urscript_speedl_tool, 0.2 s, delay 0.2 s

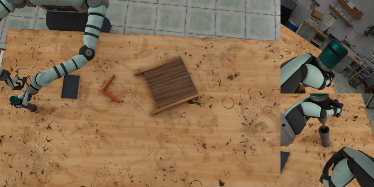R -651 1358 409, 66 69 29, -26 58 -78, 0, tips 15 33 90, 16 42 91, 5 36 58. L -675 1292 277, -98 13 -18, -20 -15 97, 0, tips 12 -39 101, 20 -40 103, 4 -30 97. Base. Camera 1466, 1 97 25, 100 -1 0

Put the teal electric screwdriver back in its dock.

speedl(in_tool([0.000, 0.000, 0.000, 0.00, 0.00, 0.00]), a=5) # right
rq_move(254) # right
set_thumb([0.000, 0.000, 0.000]) # right
set_index([0.000, 0.000, 0.000]) # right
set_middle([0.000, 0.000, 0.000]) # right
speedl(in_tool([-0.043, -0.005, 0.008, 0.00, 0.00, 0.00]), a=5) # left
rq_move(253) # left
set_thumb([0.000, 0.000, 0.000]) # left
set_index([0.000, 0.000, 0.000]) # left
set_middle([0.000, 0.000, 0.000]) # left
set_base([0.000, 0.000, 0.00])
